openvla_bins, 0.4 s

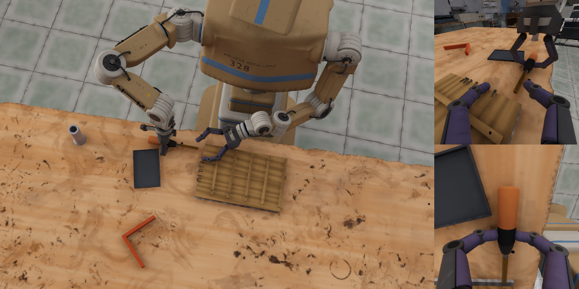R -186 -4 1860, -2 36 93, 19 -91 36, 24, tips 0 -20 129, 0 20 129. L -53 16 1814, -90 39 21, -31 -89 34, 59, tips 0 38 146, 0 -37 146. Base. Camera 1742, 2 -37 -93

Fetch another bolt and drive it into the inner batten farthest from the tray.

128 125 122 128 128 128 18 128 128 128 128 128 128 128 128 128 128 128 128 121 128 128 128 128 128 128 128 128 128
